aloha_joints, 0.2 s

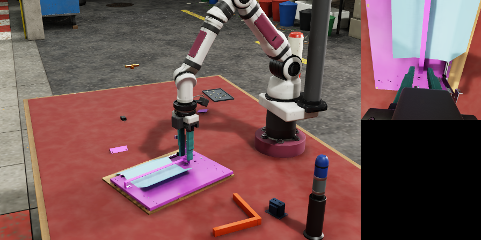R joints -6 33 115 -9 37 -22, 358 38 817, 0 0 -100, 32 -95 0, 27. Camera 795 1218 1456, -31 -87 -38, -94 34 -2
[-0.105, 0.583, 2.013, -0.160, 0.640, -0.393, 0.34]

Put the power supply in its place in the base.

[-0.102, 0.539, 2.010, -0.176, 0.696, -0.410, 0.39]
